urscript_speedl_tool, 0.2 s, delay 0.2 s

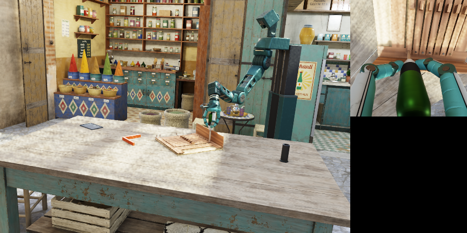R 250 476 1805, -5 100 1, -4 -1 100, 23, tips 0 -18 151, 18 11 151, -17 10 150. Base. Camera 605, 1 23 97, 100 -5 0

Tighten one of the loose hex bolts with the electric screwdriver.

speedl(in_tool([-0.001, 0.000, -0.026, 0.00, 0.00, 0.00]), a=5)
rq_move(241)
set_thumb([0.000, 0.000, 0.000])
set_index([0.000, 0.000, 0.000])
set_middle([0.000, 0.000, 0.000])
set_base([0.000, 0.000, 0.00])
